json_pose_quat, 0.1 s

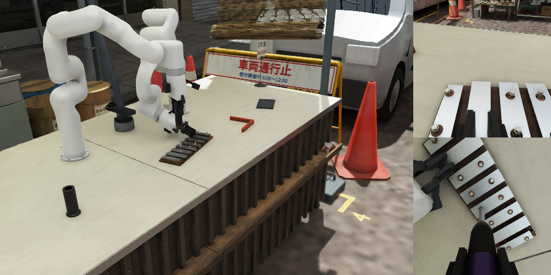R 400 -19 195, 1 0 -100, 93 -35 1, 28. L 359 91 41, 90 24 -37, 26 -97 0, 13. Camera 1492 -1143 757, -58 70 -41, 78 63 -3
{"right": {"position": [0.400, -0.019, 0.195], "rotation": [0.002, 0.823, 0.568, 0.002], "gripper": 0.028}, "left": {"position": [0.359, 0.091, 0.041], "rotation": [0.073, -0.821, -0.110, -0.555], "gripper": 0.013}}

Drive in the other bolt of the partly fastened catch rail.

{"right": {"position": [0.402, -0.019, 0.213], "rotation": [0.000, 0.824, 0.566, 0.000], "gripper": 0.000}, "left": {"position": [0.358, 0.092, 0.034], "rotation": [0.071, -0.827, -0.109, -0.547]}}
